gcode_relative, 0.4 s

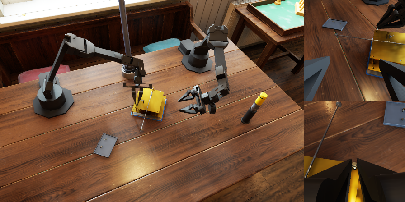R 295 -74 89, 68 -31 -67, -42 -91 0, 6. L 455 84 186, -30 -77 -56, -90 42 -9, 60. Camera 937 -359 1001, -54 31 -78, 42 91 7

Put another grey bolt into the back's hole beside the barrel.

T1 G91 G1 X-0.2 Y-0.3 Z-3.4 A-0.3 B0.1 C-0.1 S0.0
T2 G91 G1 X0.0 Y-0.1 Z0.6
